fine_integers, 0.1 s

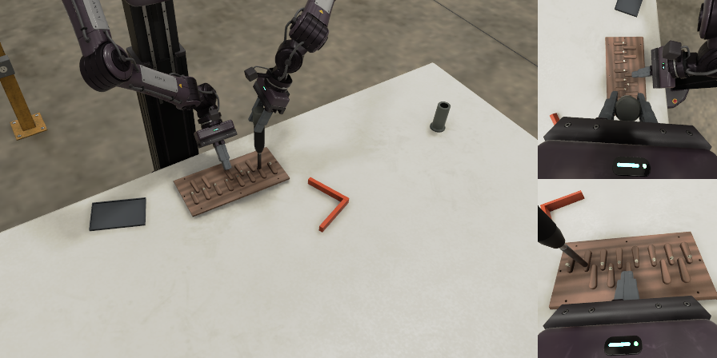R 359 9 36, 71 -3 -70, -4 -100 0, 0. L 402 85 200, -7 -43 -90, -99 16 0, 34. Base. Camera 1350 -427 1148, -59 34 -74, 50 86 0
35881,892,3608,28802,-573,12118,0,40223,8521,19970,17922,-21051,4146,3424,0,0,0

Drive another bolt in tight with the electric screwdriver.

35908,762,3155,28857,-528,11980,0,40174,8528,19519,17875,-21055,4192,0,2,6,2
